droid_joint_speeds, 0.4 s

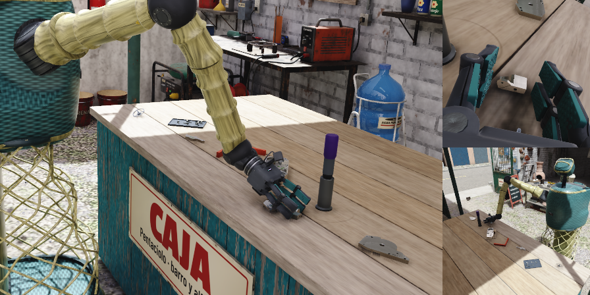R joints 127 52 1 109 -154 -67 -33, 692 -705 32, 48 -75 -45, -85 -53 0, 54. Torso joints 593. Base. Camera -11 -1999 643, 33 89 -30, 94 -33 6

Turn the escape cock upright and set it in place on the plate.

[0.00, 0.00, 0.00, 0.00, 0.00, 0.00, 0.00, 0.78, 0.000, 0.000, 0.000, 0.000]
